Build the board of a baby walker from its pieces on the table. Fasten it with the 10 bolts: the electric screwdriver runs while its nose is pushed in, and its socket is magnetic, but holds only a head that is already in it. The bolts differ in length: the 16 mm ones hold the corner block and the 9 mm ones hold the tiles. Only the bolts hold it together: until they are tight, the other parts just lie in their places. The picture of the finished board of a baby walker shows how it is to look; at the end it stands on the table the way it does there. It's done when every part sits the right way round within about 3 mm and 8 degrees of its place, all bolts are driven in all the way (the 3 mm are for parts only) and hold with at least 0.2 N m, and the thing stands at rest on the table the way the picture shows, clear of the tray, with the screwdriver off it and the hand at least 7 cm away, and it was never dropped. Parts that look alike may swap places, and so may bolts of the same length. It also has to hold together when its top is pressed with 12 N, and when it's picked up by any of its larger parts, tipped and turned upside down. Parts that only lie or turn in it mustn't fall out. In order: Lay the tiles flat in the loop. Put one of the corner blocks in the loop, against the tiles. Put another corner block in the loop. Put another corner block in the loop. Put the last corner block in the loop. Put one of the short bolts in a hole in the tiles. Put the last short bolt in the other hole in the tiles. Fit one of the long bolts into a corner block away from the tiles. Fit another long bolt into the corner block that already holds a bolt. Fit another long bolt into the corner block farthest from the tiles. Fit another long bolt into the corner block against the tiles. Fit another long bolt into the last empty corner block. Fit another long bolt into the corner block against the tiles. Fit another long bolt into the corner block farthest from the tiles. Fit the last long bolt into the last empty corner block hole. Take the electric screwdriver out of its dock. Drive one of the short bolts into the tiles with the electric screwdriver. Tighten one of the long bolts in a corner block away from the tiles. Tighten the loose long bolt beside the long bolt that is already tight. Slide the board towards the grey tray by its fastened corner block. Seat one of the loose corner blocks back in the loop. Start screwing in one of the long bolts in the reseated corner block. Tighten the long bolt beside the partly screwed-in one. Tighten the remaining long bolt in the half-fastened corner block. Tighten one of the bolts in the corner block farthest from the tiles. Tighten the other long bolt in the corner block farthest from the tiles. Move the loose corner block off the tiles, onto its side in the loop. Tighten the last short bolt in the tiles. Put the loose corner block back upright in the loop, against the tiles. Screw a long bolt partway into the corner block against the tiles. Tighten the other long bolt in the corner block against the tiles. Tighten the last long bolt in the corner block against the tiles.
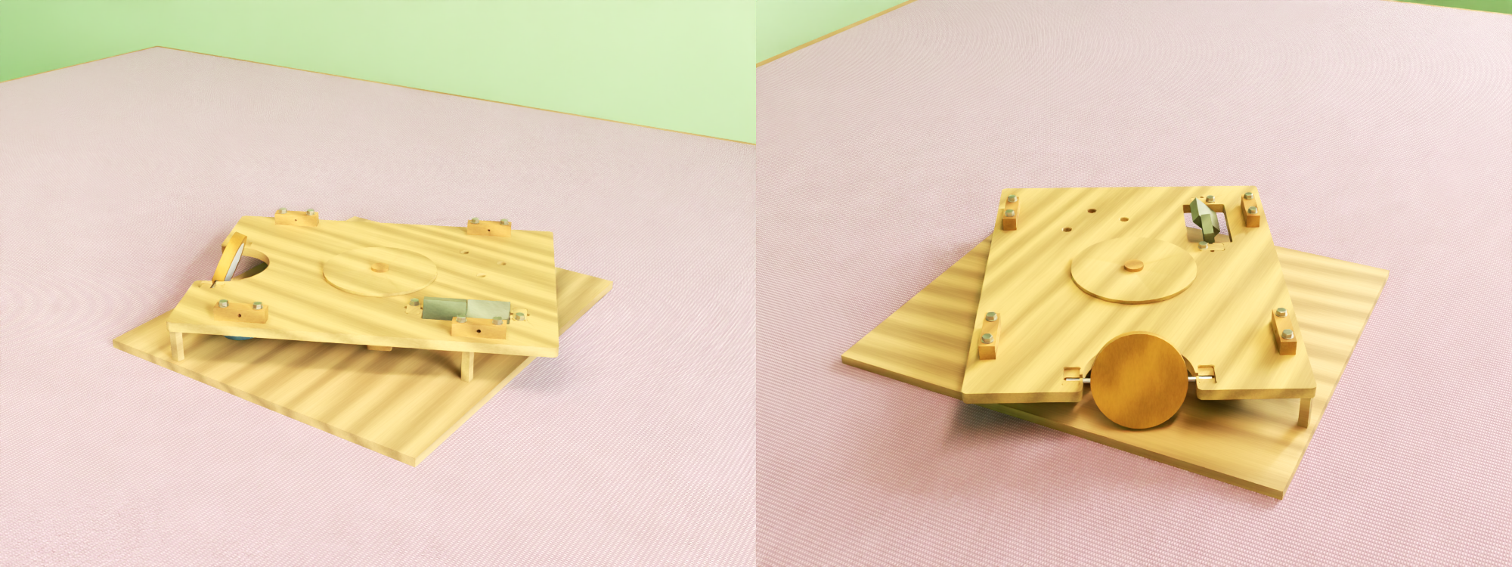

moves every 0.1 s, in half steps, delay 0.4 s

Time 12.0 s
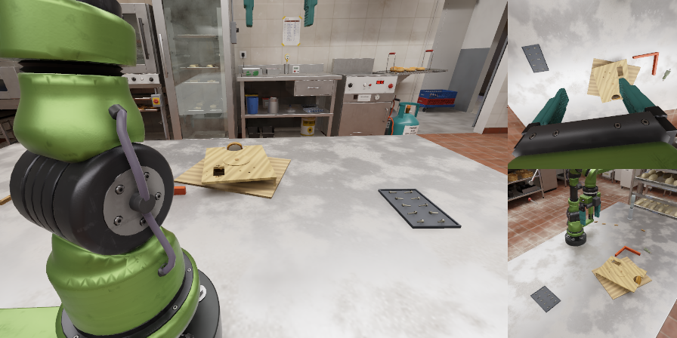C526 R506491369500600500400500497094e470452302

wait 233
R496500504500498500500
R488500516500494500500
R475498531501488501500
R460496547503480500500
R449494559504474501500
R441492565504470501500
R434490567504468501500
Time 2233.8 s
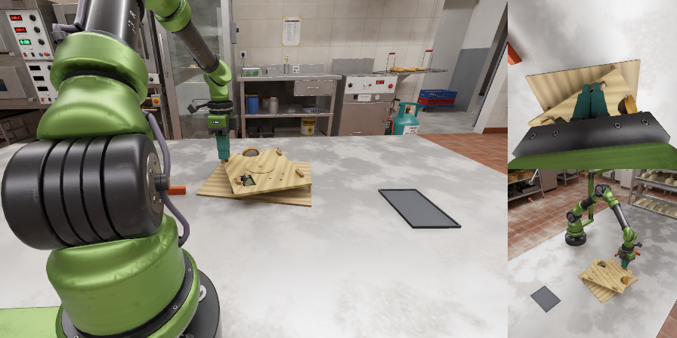C526 R472570409501600500517500599006e453474344

R500500497500444500500
R501500496500430500500
R501500496500424500500
R503498497500422500500
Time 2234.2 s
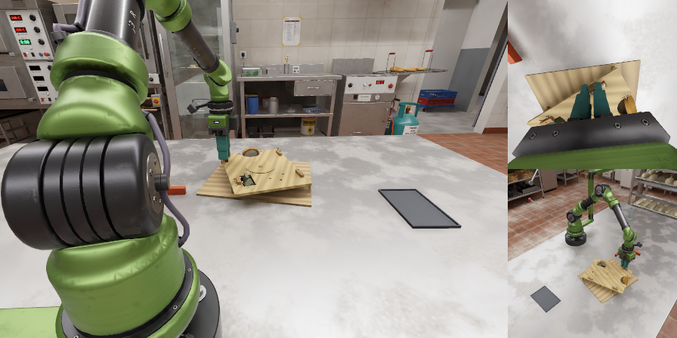C526 R472570409501600500512500599011e454474344

R503498497500422500500
R503500497500422500500
R503502497500422500500
R503500497500424500500
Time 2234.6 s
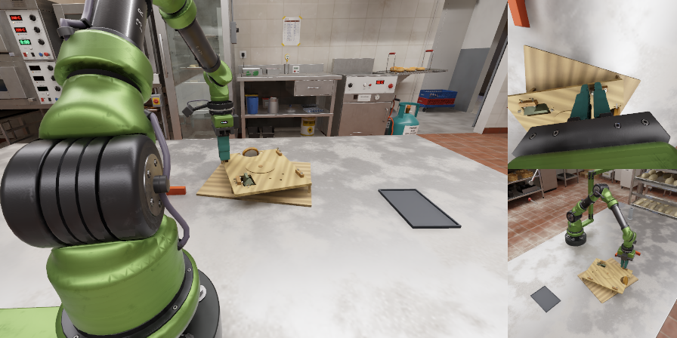C526 R472570408501600500466500594011e458472343

R503498497500424500500
R504498498499422499500
R504500501499422499500
R504502501500422500500
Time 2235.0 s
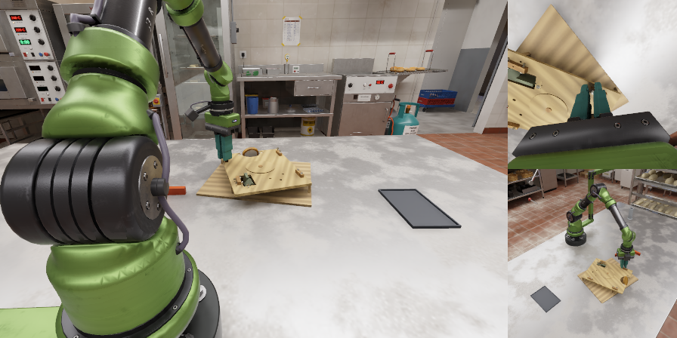C526 R473570408500600501420500560011e462471342

R506502500500422500500
R506500500500424500500
R503500500500424500500
R501500501500422500500
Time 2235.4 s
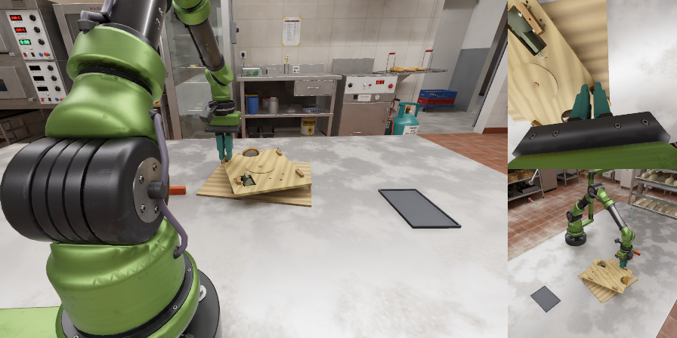C526 R474570407501600500400501507011e467471342

R501500501499422499500
R503500503499422499500
R504500504500422500500
R503500506500424500500
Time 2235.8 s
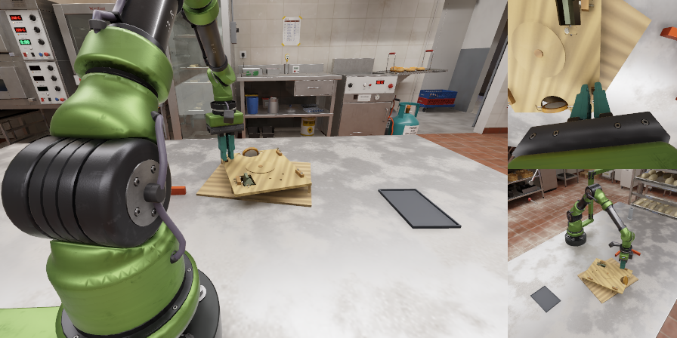C526 R475570407500600501412500452011e471471341

R502500504500424500500
R500500503500422500500
R500500503500422500500
R500500503500422500500
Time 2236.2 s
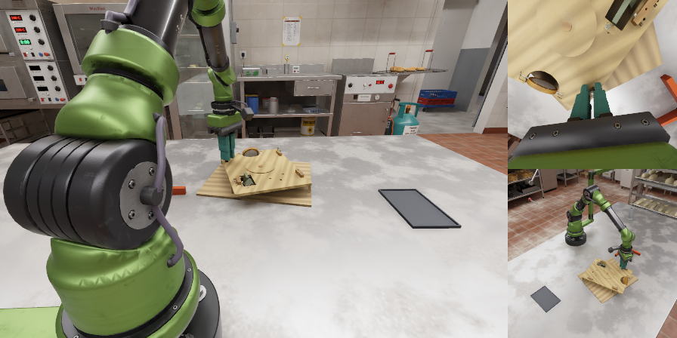C526 R475570408500600500447500415011e475472342

R500500503500422500500
R497500503500426500500
R497500503500440500500
R499500501500458500500
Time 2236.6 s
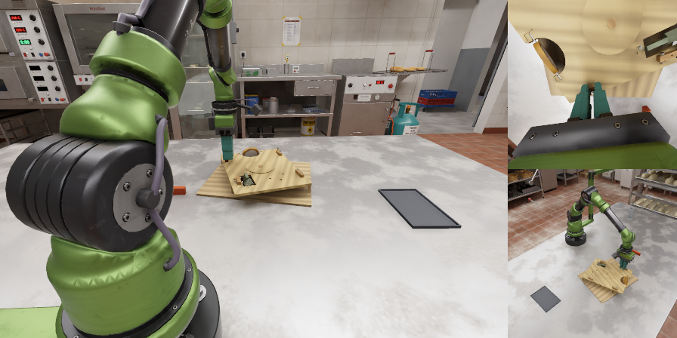C526 R475570409500600500508500400011e479473342

R501500501500478500500
hold
R500500500
hold
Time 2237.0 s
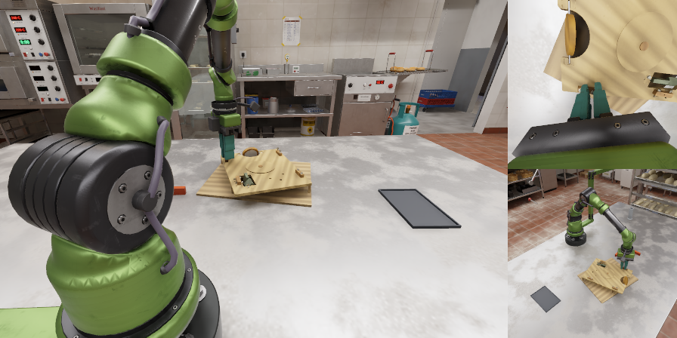C526 R475570409500600500557500418011e482474342

hold
hold
hold
hold
hold
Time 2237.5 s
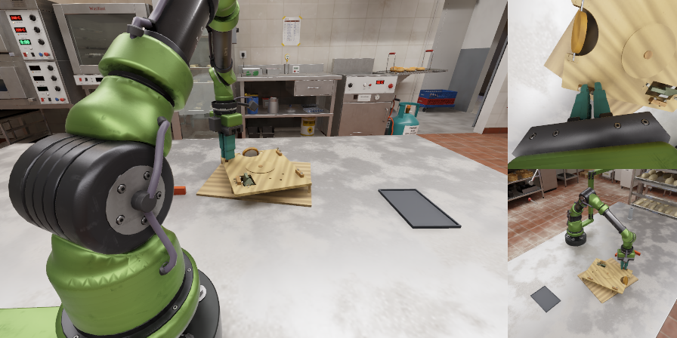C526 R475570409500600500565500424011e483474342

hold
hold
hold
R500500500500500500497
R500500500500500500508
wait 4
R500500500500500500497
hold
hold
R500500500500500500508
R500500500500500500508
R500500500500500500497
R500500500500500500497
hold
R500500500500502500500
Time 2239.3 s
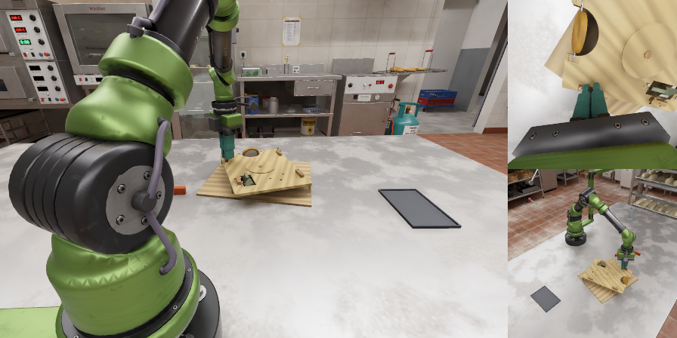C526 R475570409500600500564500424007e483474342

R500500500500516500508
R500500500500534500500
R501502499500554500500
R501502499500568500500
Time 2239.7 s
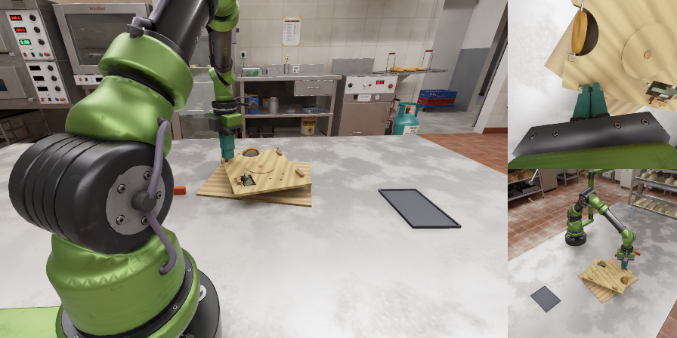C526 R475570409500600500564500423006e483474342

R503502497500576500500
R501502499500578500500
R500502497500578500500
R500502497501578499500
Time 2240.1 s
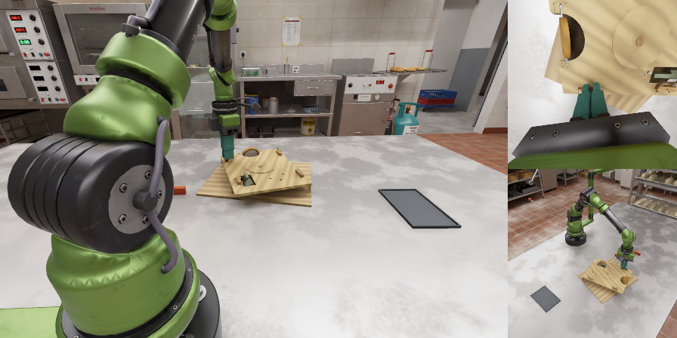C526 R475570409500600500539500408006e481474342

R499502499501578499500
R499502499500576500500
R499502499500576500500
R497500497500578500500
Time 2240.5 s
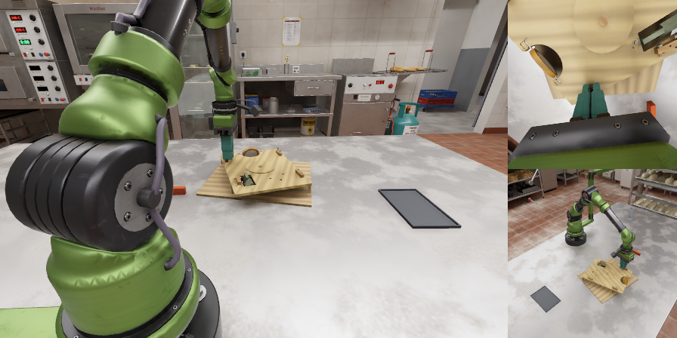C526 R475570408500600500483500402006e478473342

R497500497501578501500
R497500497501578501500
R496500499500578500500
R496500499499578499500
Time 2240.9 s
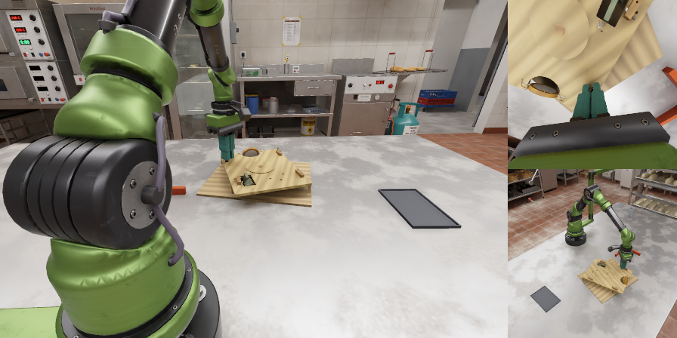C526 R475570408500600500432500426006e474472342

R496500499500578500500
R496500502501576501500
R496500502501576501500
R496500502500578500500
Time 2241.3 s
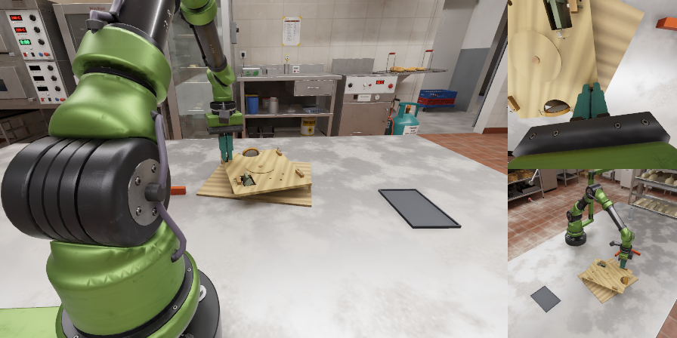C526 R474570407500600500403500475006e470471342

R496498502500578500500
R496498502500578500500
R496498504500578500500
R496498504500578500500
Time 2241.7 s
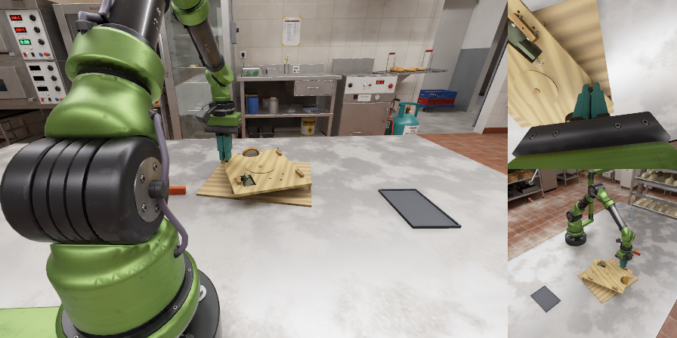C526 R473570407500600500405500531006e465471342

R499498504503576500500
R499498504503576500500
R500500506500578500500
R502500504500576500500
